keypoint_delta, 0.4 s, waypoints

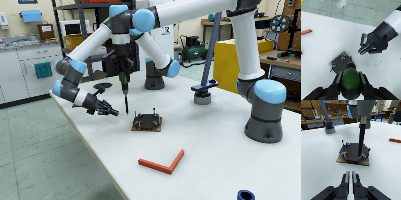R -204 463 983, 86 51 6, 5 2 -100, 7. L -132 278 961, -1 100 1, -70 -1 71, 36. Camera 1295, -2 38 92, 100 5 0

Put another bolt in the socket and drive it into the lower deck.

R565512470493486545505488538 L552518474502499486499499514
